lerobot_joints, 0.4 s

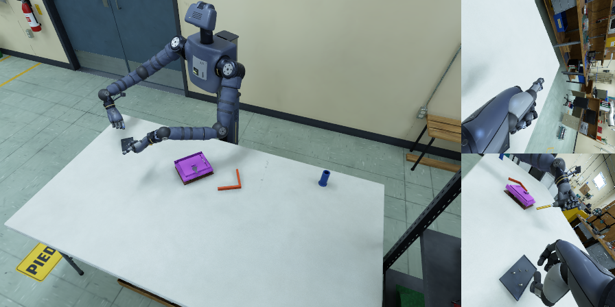R joints 44 38 -38 68 90 -76 -70, 584 -245 877, 2 8 -100, 20 98 8, 4, tips 17 33 106, 18 61 108, 6 43 74, -10 40 66, -21 39 59. L joints 34 16 -32 83 46 -38 119, 691 18 1000, 43 -90 10, -62 -21 75, 0, tips 65 -96 80, 22 -32 67, 5 -29 64, -12 -30 66, -28 -40 73. Torso joints 744. Base. Camera 1104 1195 2042, -51 -49 -71, -69 72 0
{"right_j1.pos": 44.3, "right_j2.pos": 38.0, "right_j3.pos": -38.4, "right_j4.pos": 67.6, "right_j5.pos": 90.2, "right_j6.pos": -75.9, "right_j7.pos": -70.2, "right_grip.pos": 4, "right_thumb_x.pos": 17.5, "right_thumb_y.pos": 33.3, "right_thumb_z.pos": 106.1, "right_index_x.pos": 18.2, "right_index_y.pos": 61.2, "right_index_z.pos": 107.8, "right_middle_x.pos": 5.8, "right_middle_y.pos": 43.0, "right_middle_z.pos": 73.6, "right_ring_x.pos": -9.9, "right_ring_y.pos": 40.3, "right_ring_z.pos": 65.9, "right_little_x.pos": -20.8, "right_little_y.pos": 39.3, "right_little_z.pos": 59.3, "left_j1.pos": 33.9, "left_j2.pos": 15.9, "left_j3.pos": -31.9, "left_j4.pos": 83.3, "left_j5.pos": 45.8, "left_j6.pos": -38.1, "left_j7.pos": 119.3, "left_grip.pos": 0, "left_thumb_x.pos": 64.9, "left_thumb_y.pos": -95.5, "left_thumb_z.pos": 79.6, "left_index_x.pos": 21.8, "left_index_y.pos": -31.7, "left_index_z.pos": 66.7, "left_middle_x.pos": 4.9, "left_middle_y.pos": -29.3, "left_middle_z.pos": 64.1, "left_ring_x.pos": -11.7, "left_ring_y.pos": -30.4, "left_ring_z.pos": 66.1, "left_little_x.pos": -27.9, "left_little_y.pos": -40.3, "left_little_z.pos": 73.0, "t1.pos": 743.7, "forward.pos": 0.0, "left.pos": 0.0, "turn_left.pos": 0.0}

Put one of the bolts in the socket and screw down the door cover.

{"right_j1.pos": 39.4, "right_j2.pos": 39.8, "right_j3.pos": -37.4, "right_j4.pos": 74.8, "right_j5.pos": 83.0, "right_j6.pos": -64.1, "right_j7.pos": -52.1, "right_grip.pos": 4, "right_thumb_x.pos": 17.2, "right_thumb_y.pos": 32.8, "right_thumb_z.pos": 105.9, "right_index_x.pos": 17.9, "right_index_y.pos": 61.4, "right_index_z.pos": 108.1, "right_middle_x.pos": 5.7, "right_middle_y.pos": 43.1, "right_middle_z.pos": 73.8, "right_ring_x.pos": -9.9, "right_ring_y.pos": 40.3, "right_ring_z.pos": 65.9, "right_little_x.pos": -20.7, "right_little_y.pos": 39.3, "right_little_z.pos": 59.5, "left_j1.pos": 34.0, "left_j2.pos": 15.9, "left_j3.pos": -31.9, "left_j4.pos": 83.4, "left_j5.pos": 45.6, "left_j6.pos": -38.6, "left_j7.pos": 119.6, "left_grip.pos": 0, "left_thumb_x.pos": 63.4, "left_thumb_y.pos": -96.4, "left_thumb_z.pos": 79.7, "left_index_x.pos": 21.8, "left_index_y.pos": -35.0, "left_index_z.pos": 62.1, "left_middle_x.pos": 5.6, "left_middle_y.pos": -32.9, "left_middle_z.pos": 58.0, "left_ring_x.pos": -11.7, "left_ring_y.pos": -31.4, "left_ring_z.pos": 61.6, "left_little_x.pos": -27.8, "left_little_y.pos": -40.3, "left_little_z.pos": 70.9, "t1.pos": 743.7, "forward.pos": 0.0, "left.pos": 0.0, "turn_left.pos": 0.0}
